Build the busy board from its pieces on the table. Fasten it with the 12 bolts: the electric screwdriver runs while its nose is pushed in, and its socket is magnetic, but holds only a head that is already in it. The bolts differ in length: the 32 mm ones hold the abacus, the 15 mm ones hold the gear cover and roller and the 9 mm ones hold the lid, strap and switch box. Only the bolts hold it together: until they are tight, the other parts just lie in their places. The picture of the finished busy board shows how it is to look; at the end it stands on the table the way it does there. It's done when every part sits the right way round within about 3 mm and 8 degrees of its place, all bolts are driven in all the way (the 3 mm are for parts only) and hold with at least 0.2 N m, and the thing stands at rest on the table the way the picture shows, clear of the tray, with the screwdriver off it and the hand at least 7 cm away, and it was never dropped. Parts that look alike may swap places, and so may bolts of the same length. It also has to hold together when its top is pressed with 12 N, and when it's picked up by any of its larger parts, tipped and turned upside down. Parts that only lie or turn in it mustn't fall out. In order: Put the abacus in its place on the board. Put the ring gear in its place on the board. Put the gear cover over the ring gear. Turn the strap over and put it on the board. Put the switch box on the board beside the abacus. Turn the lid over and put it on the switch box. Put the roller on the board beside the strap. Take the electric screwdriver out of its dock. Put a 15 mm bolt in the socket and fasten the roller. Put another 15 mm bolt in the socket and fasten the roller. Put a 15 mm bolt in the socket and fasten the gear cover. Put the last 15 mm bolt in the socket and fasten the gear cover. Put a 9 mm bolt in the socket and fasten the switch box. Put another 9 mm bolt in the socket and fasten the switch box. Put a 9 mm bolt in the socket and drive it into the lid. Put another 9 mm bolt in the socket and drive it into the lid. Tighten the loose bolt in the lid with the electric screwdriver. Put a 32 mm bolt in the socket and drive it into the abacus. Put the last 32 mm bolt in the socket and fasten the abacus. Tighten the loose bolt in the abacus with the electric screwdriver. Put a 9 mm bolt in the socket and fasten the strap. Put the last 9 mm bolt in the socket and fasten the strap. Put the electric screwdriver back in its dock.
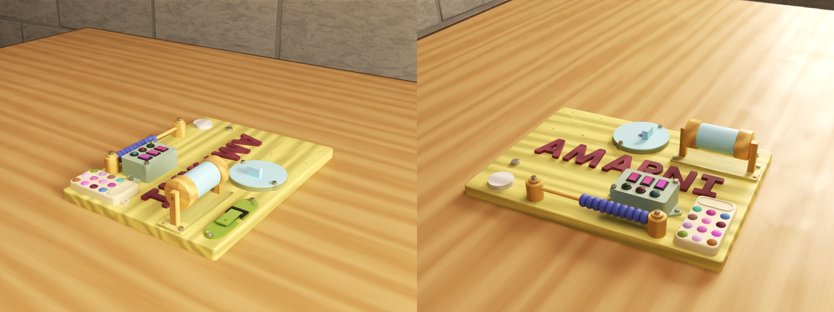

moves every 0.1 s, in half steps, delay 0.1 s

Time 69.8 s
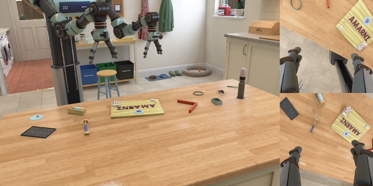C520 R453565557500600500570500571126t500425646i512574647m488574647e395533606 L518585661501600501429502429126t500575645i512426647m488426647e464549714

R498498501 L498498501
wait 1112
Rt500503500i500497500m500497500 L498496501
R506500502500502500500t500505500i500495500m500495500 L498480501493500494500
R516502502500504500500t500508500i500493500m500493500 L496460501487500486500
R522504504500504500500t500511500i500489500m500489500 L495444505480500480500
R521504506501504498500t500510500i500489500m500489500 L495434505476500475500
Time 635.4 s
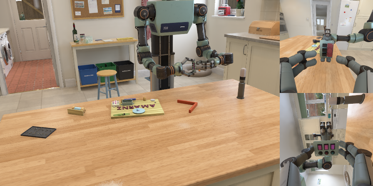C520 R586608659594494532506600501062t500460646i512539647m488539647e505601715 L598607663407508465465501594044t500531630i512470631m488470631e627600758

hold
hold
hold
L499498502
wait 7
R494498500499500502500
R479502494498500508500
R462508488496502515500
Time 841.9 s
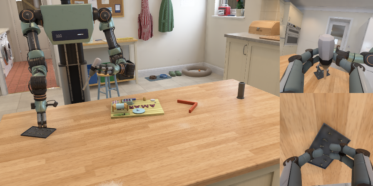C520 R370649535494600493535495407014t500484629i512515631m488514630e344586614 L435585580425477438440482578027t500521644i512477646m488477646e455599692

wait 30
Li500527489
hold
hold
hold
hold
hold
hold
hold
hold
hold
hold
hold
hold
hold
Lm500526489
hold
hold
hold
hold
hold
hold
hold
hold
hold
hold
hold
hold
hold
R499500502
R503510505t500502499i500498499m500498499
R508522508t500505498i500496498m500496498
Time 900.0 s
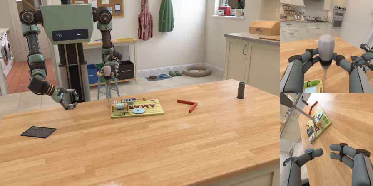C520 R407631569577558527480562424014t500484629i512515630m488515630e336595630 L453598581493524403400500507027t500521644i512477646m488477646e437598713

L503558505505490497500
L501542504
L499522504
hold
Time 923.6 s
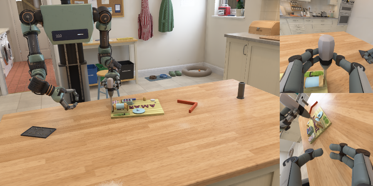C520 R407631569577558527480562424014t500484629i512515630m488515630e336595630 L454615582501528404400502500027t500521644i512477646m488477646e429598714

hold
L498498501
hold
L499500502
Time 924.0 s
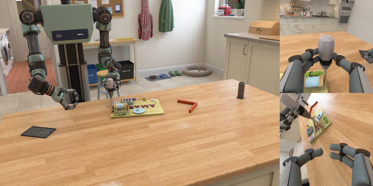C520 R407631569577558527480562424014t500484629i512515630m488515630e336595630 L454615581501528404400502500027t500521644i512477646m488477646e429598714

L499504502
L499504502
L499504502
L499504504
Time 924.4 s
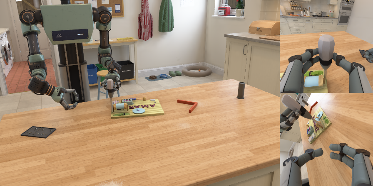C520 R407631569577558527480562424014t500484629i512515630m488515630e336595630 L454616581501528404400501500027t500521644i512477646m488477646e429598713

L499504504
hold
L499496502
hold
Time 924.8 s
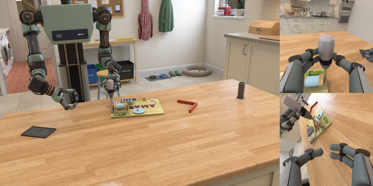C520 R407631570577558527480562424014t500484629i512515630m488515630e336595630 L454617582501527404400502500027t500521644i512477646m488477646e429598714

hold
hold
hold
hold
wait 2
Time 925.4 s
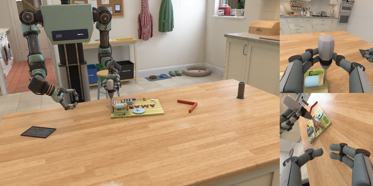C520 R407631569577558527480562424014t500484629i512515630m488515630e336595630 L454617581501528404400501500027t500521644i512477646m488477646e429598714

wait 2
L499500502
L499504502
L499510502
L497512503
hold
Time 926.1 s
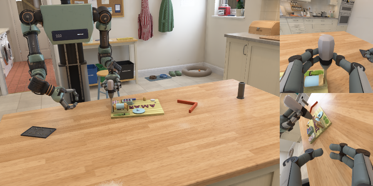C520 R407631570577557527480562424014t500484629i512515630m488515630e336595630 L454618581501527404400502500027t500521644i512477646m488477646e430598713

hold
hold
L499508502
hold
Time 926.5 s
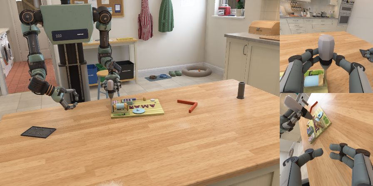C520 R407631570577557527480562424014t500484629i512515630m488515630e336595629 L454618581501527404400502500027t500521644i512477646m488477646e429598713

hold
L499508504
hold
hold
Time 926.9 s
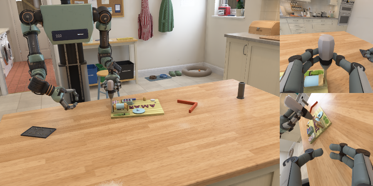C520 R407631570577557527480562424014t500484629i512515630m488515630e336595629 L454618581501527404400502500027t500521644i512477646m488477646e429598713

L499508502
L499510502
hold
L499508504
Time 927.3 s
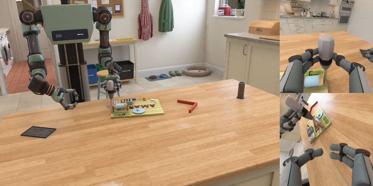C520 R407631570577557527480562424014t500484629i512515630m488515630e336595629 L454618581501527404400502500027t500521644i512477646m488477646e429598713

hold
hold
hold
L499510504
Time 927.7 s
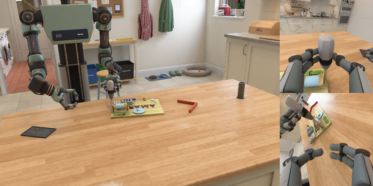C520 R407631570577557527480562424014t500484629i512515630m488515630e336595629 L454618581501527404400502500027t500521644i512477646m488477646e430598713

hold
hold
hold
hold
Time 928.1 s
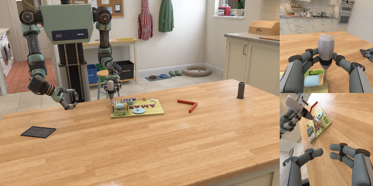C520 R407631570577557527480562424014t500484629i512515630m488515630e336595629 L454618581501527404400502500027t500521644i512477646m488477646e430598713

hold
L498510501
hold
hold
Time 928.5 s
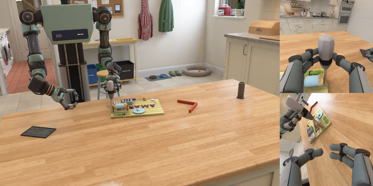C520 R407631570577557527480562424014t500484629i512515630m488515630e336595629 L454619581501527404400502500027t500521644i512477646m488477646e429598713

L499508504
hold
L499510504
hold
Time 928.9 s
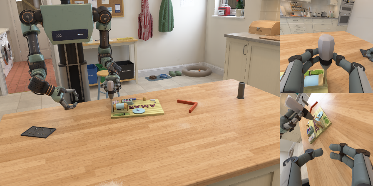C520 R407631570577557527480562424014t500484629i512515630m488515630e336595629 L454619581501527404400502500027t500521644i512477646m488477646e429598713

hold
hold
hold
hold
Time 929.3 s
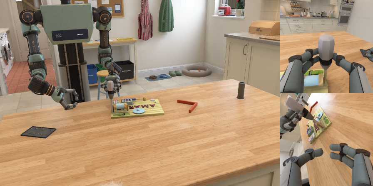C520 R407631570577557527480562424014t500484629i512515630m488515630e336595629 L454619581501527404400502500027t500521644i512477646m488477646e429598713

hold
L499510504
hold
hold
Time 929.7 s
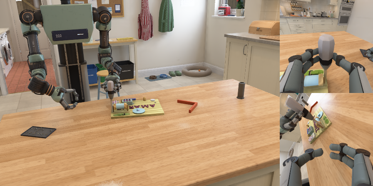C520 R407631570577557527480562424014t500484629i512515630m488515630e336595629 L454619581501527404400502500027t500521644i512477646m488477646e429598713

hold
hold
L499510502
hold
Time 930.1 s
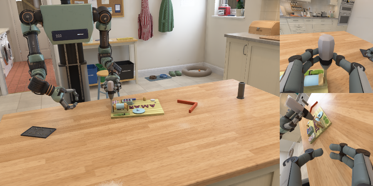C520 R407631570577557527480562424014t500484629i512515630m488515630e336595629 L454619581501527404400502500027t500521644i512477646m488477646e429598713

hold
hold
hold
hold
